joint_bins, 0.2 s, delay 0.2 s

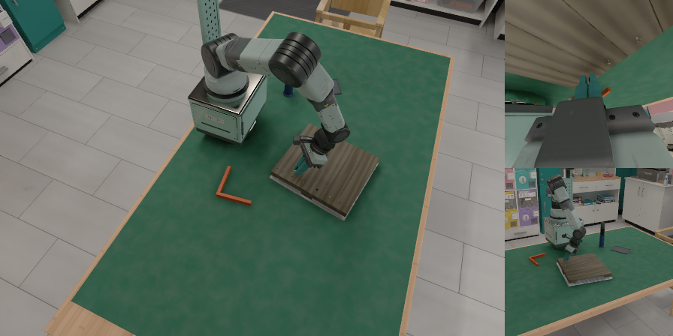R joints 32 55 29 116 -58 52 5, 337 -150 79, -34 -26 -90, 61 -79 0, 6. Camera 463 -848 1108, -23 51 -83, 91 41 0

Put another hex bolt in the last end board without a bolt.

128 129 126 129 126 126 129 0
